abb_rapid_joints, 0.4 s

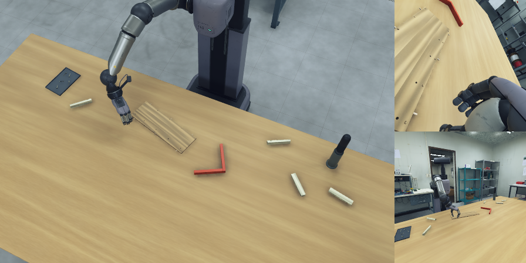R joints 115 6 -6 62 -128 46 84, 630 -149 56, 0 1 -100, 60 80 0, 30, tips 12 18 104, 17 61 105, 3 61 105, -11 61 102. Torso joints 681. Base. Camera 1411 574 1552, -48 -23 -85, -42 91 -1
MoveAbsJ [115.2,6.2,-5.8,62.1,-128.2,45.9,84.0], vmax, fine, tool0;
g_MoveTo 30.4;
Set_thumb [12.4,18.0,104.4];
Set_index [17.2,61.0,105.4];
Set_middle [3.3,61.1,105.4];
Set_ring [-10.6,61.3,101.9];
Set_torso [680.5];
Set_base [0.0,0.0,0.0];

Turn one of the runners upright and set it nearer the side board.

MoveAbsJ [115.1,6.5,-5.8,62.0,-128.1,46.0,83.8], vmax, fine, tool0;
g_MoveTo 30.9;
Set_thumb [12.2,17.3,104.7];
Set_index [17.2,61.2,105.5];
Set_middle [3.3,61.3,105.5];
Set_ring [-10.6,61.2,101.9];
Set_base [0.0,-23.6,0.0];
